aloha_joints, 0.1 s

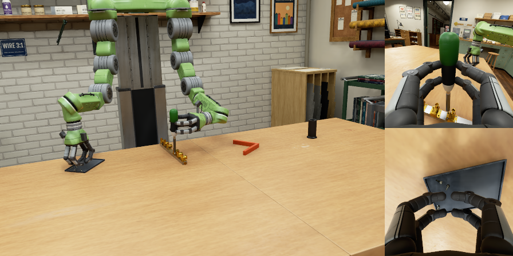R joints 28 8 22 68 44 -120 -118, 486 -398 780, 4 4 -100, -66 76 0, 7, tips 18 -12 130, 18 12 130, -18 12 131, -18 -12 131. L joints 5 1 27 48 120 -93 20, 554 -10 906, 29 -96 -2, -95 -29 10, 21, tips 19 18 145, 18 -19 145, -18 -19 145, -18 18 145. Torso joints 734. Base. Camera 1858 -417 1242, -91 34 -25, 36 93 -5
[0.083, 0.012, 0.479, 0.834, 2.090, -1.626, 0.340, 0.17, 0.019, 0.018, 0.145, 0.018, -0.019, 0.145, -0.018, -0.019, 0.145, -0.018, 0.018, 0.145, 0.488, 0.141, 0.379, 1.192, 0.764, -2.092, -2.056, 0.06, 0.018, -0.012, 0.130, 0.018, 0.012, 0.130, -0.018, 0.012, 0.131, -0.018, -0.012, 0.131, 0.734, 0.000, 0.000, 0.000]

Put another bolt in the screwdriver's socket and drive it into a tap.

[0.084, 0.011, 0.478, 0.835, 2.092, -1.629, 0.339, 0.05, 0.019, -0.012, 0.128, 0.016, 0.024, 0.118, -0.020, 0.024, 0.118, -0.020, -0.026, 0.116, 0.488, 0.140, 0.380, 1.192, 0.764, -2.092, -2.056, 0.06, 0.018, -0.012, 0.130, 0.018, 0.011, 0.130, -0.018, 0.012, 0.130, -0.018, -0.013, 0.130, 0.734, 0.000, 0.000, 0.000]
